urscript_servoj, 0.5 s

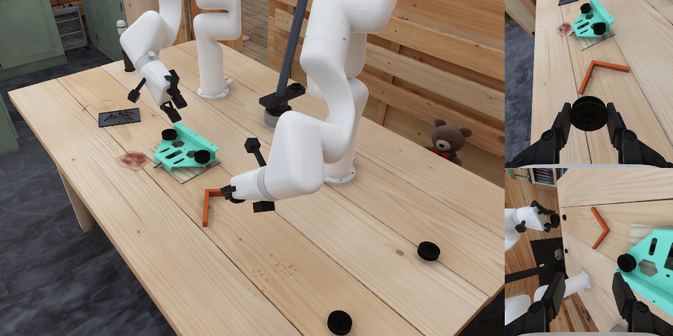R joints 55 -5 -26 142 83 47 -38, 401 3 197, -1 85 -53, 3 -53 -85, 66. L joints 0 8 -30 126 45 81 -163, 452 372 164, 0 -74 -67, -94 24 -26, 49. Camera 890 962 810, -49 -61 -62, -78 62 0
servoj([0.9517, -0.0925, -0.4621, 2.4744, 1.4405, 0.8278, -0.6633]) # right
rq_move(65) # right
servoj([0.0050, 0.1465, -0.5209, 2.1996, 0.7794, 1.4075, -2.8362]) # left
rq_move(114) # left

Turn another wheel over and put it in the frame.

servoj([0.9343, 0.1971, -0.4421, 2.3549, 2.0315, 1.3524, -0.9886]) # right
servoj([-0.0230, 0.1547, -0.4649, 2.3066, 1.0915, 1.7425, -2.6745]) # left
rq_move(168) # left
